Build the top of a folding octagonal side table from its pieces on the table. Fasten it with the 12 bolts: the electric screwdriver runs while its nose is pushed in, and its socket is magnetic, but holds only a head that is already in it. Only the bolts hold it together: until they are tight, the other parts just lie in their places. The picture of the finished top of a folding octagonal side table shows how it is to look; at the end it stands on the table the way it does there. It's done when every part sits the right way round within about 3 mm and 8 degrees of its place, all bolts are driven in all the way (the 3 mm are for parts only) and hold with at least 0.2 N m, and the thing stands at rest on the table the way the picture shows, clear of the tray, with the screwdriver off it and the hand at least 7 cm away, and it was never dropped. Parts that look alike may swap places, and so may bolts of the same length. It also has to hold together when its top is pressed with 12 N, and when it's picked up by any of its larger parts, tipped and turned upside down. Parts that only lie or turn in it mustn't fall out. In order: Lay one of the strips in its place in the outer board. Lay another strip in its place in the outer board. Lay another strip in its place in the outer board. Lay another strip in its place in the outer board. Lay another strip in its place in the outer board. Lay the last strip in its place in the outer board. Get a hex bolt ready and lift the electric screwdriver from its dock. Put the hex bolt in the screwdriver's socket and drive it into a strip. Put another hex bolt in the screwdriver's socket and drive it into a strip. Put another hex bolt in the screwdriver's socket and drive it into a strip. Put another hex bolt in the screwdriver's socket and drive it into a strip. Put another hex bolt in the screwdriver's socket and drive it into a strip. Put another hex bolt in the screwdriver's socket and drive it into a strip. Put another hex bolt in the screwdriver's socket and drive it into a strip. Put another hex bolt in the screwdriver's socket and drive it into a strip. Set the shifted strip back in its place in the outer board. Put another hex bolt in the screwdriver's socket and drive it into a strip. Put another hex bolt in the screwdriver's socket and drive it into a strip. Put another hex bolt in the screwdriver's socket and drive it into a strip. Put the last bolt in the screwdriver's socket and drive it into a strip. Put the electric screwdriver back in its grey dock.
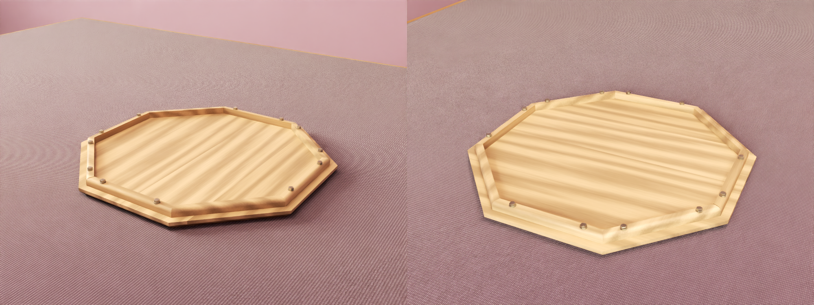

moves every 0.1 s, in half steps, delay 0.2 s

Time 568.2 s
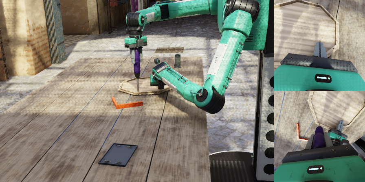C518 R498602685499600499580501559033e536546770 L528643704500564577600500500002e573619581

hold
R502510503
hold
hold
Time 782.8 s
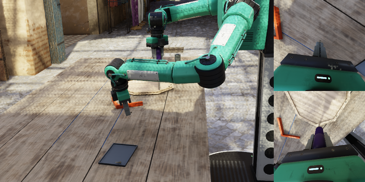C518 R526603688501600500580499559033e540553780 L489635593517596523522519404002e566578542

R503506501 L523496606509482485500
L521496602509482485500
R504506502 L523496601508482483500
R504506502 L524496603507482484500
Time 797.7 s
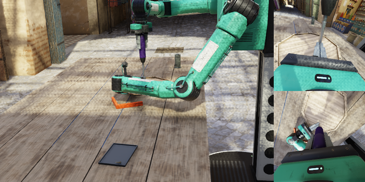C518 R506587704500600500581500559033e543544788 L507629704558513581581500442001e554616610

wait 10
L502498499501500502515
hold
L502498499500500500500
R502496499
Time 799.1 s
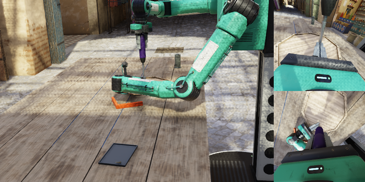C518 R506587704500600500581500559033e543544788 L507629704558513581581500442016e554616610

L502498499498500501500
L500496496493500504500
L494494487486500511500
L489492479477500519500
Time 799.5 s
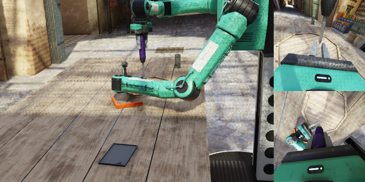C518 R506587704500600500580500559033e543544788 L507628704558515580581500442016e554615610

R505496497 L483488466469502526500
R512498493499500503500 L479486443463502535500
R521500485500500507500 L479486421463504539500
R533502473502500511500 L484490406469508538500e479456424
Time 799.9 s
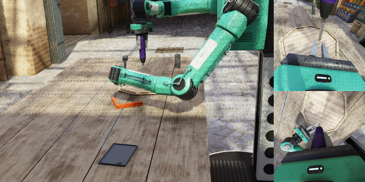C518 R507587703499600500581500559033e543544788 L503627696553543573581502441016e549610600

R546506460501500513500 L484494399478512533500
R557510448501500516500 L484498395485512528500
R562512448500500519500 L485498396490512525500
R558514452500500519500 L487502395490514522500
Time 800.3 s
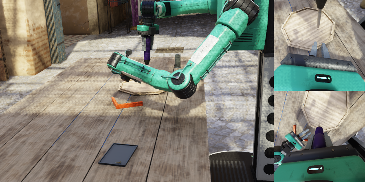C518 R516590695489599501580508559033e541545785 L499626674543568560575511434016e547601583

R548518463500500514500 L487502395492516521494
R537522472499500510500 L489500396495516519500
R527522483499500506500 L489500396495516519500
R515516490499500503500 L491500398495516519500
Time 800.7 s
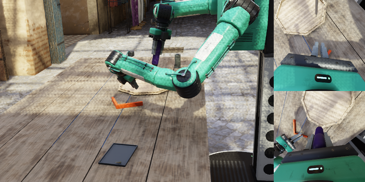C518 R525594687478598501579517559033e539546780 L496626654537576553566518427010e550597573

R506508499 L491500398494518518500
L491502398494518518500
L491502398494518518500
R503496501 L492500399493518516500
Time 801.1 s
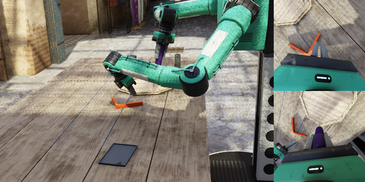C518 R528597685477597500578519559033e539549777 L493627628532584545551525418010e556590557

R503496501501500502500 L491500402493518516500
L490504400493518516500
L491506398493518516500
L492502399493518516500
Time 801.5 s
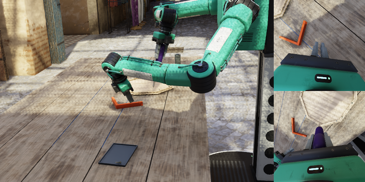C518 R528597685476597501578519559033e539549777 L491627609527588538538526411010e560585550

L492500399493518516500
L492502399491518515500
L492504399491518515500
L494504395492520514500e516468476
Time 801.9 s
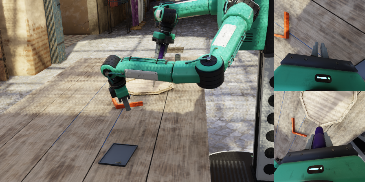C518 R528597685476597501578519559033e539549777 L489629586521593531523526406010e566578542

L495504393491520512500
L492502392490520514500
L491502395490520514500
L491500395490520514500
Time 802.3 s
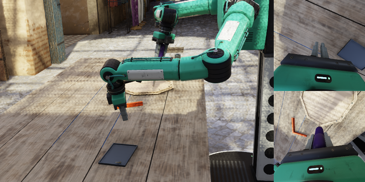C518 R528597685476597501578519559033e539549777 L487630560515597521504520402010e571571536

L495500397490520514500
L494500400490520511500
L493500401490520511500
L490506400489520512500
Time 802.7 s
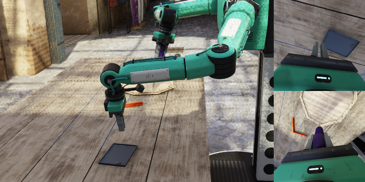C518 R528597685476597501578519559033e539549777 L485631537509599512487513402010e573567533

L493510401487518510500
L495514412489518509500
L495520428491516508500
L497526446492510505500
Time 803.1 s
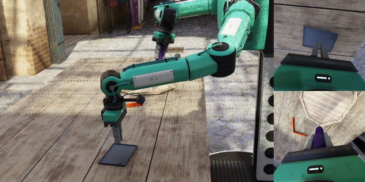C518 R528597685476597501578519559033e539549777 L483634516503600504472505404010e572566533

L499526468495506503500
L499520487
L501512497
L501504502498500501500
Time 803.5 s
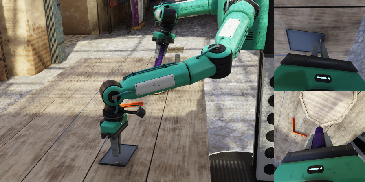C518 R528597685476597501578519559033e539549777 L482639507500600501467501406010e570568535

hold
L504496502
hold
hold
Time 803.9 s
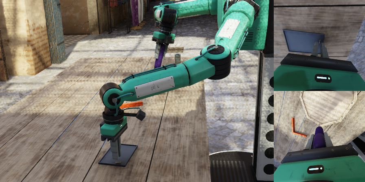C518 R528597685476597501578519559033e539549777 L482640507500600500467500406010e570568535

hold
hold
hold
hold
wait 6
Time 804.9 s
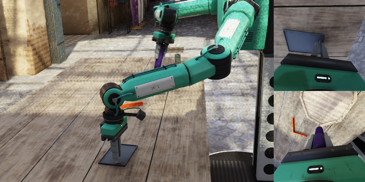C518 R528597685476597501578519559033e539549777 L482640507500600500467500406010e570568535

hold
hold
hold
hold
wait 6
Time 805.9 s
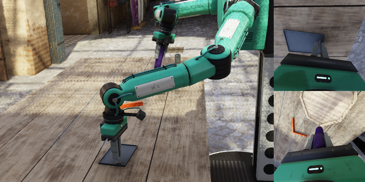C518 R528597685476597501578519559033e539549777 L482640507500600500467500406010e570568535

hold
hold
hold
hold
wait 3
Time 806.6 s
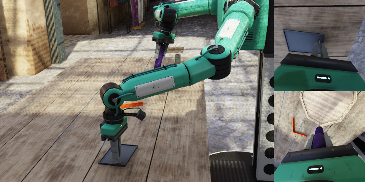C518 R528597685476597501578519559033e539549777 L482640507500600500467500406010e570568535

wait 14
R501498502 L501500502500498500500
R499502498 L498506501500496500500
R499506498 L498510501
R500508500 L501510502
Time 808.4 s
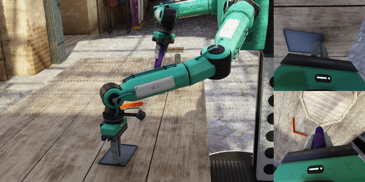C518 R527598685476597501578519559033e539549777 L482641507500600500468500405010e569569536

R504506502 L503508501
R506502501 L504506502
R506500501 L502504503
R506500501 L502502503
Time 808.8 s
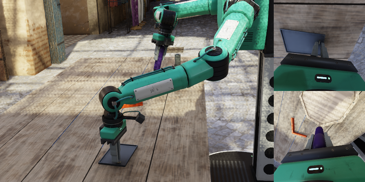C518 R527600684476597501578519559033e539550777 L481644507500600500469500405010e568570537

R507500503 L503500505
R508500502
L504498507
R504498500 L504500507
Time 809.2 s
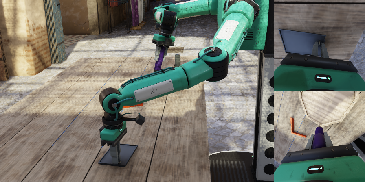C518 R528600684476597501578519559033e539551777 L481645507500600500468500405010e568570537

R498496501500500496500 L504500507
R489492502499500491500 L503498505
R480492503499500487500 L502498503
R475494501499500484500 L501500502
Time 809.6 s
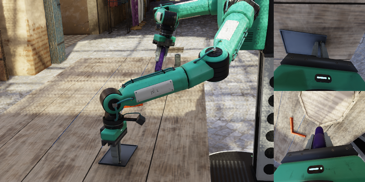C518 R528601684477597501578518559033e539551777 L482645508500600500468500405010e569571537

R481496500499500487500
L503498501
L503498501
hold
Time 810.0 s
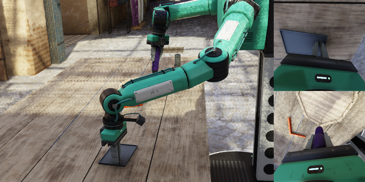C518 R523600684488599500580510559033e539551777 L482646508500600500468500405010e568571537

hold
hold
hold
hold
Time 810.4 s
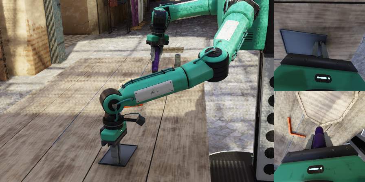C518 R523600684488599500580510559033e539551777 L482646508500600500468500405010e568571537

hold
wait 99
R502496503
R500496504501500497500
R496496505500500496500
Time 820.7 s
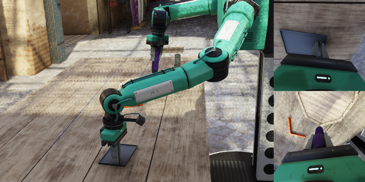C518 R523600684488599500580510559033e539551777 L482646508500600500468500405010e568571537

R489496505499500491500
R486498504499500487500
R486498504500500488500
R489496502501500490500
